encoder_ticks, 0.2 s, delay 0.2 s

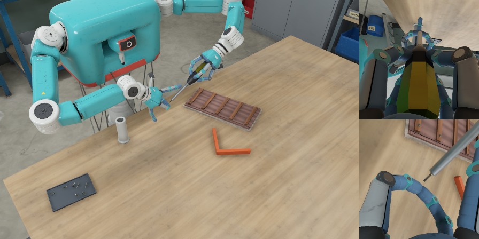R joints 59 42 -62 118 -113 50 -88, 397 10 99, 13 72 -68, 98 -17 0, 0, tips 0 -5 110, 89 0 115, 0 5 110, -86 0 116. L joints 69 70 -65 108 -43 54 79, 419 138 191, -15 -80 -58, 65 36 -67, 26, tips 0 21 120, 21 0 121, 0 -18 120, -19 0 120. Torso joints 373. Base. Camera 1157 -585 903, -55 48 -68, 66 75 0
2717,2525,1347,3388,767,2616,1052,0,0,-5,110,89,0,115,0,5,110,-86,0,116,2835,2843,1303,3275,1559,2663,2946,26,0,21,120,21,0,121,0,-18,120,-19,0,120,373,0,0,2048

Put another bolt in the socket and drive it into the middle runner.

2738,2580,1393,3432,836,2654,1110,3,0,-10,110,92,0,112,0,10,110,-93,0,111,2825,2858,1313,3259,1575,2688,2921,12,1,-4,104,-19,5,89,6,14,97,13,6,96,373,0,0,2048
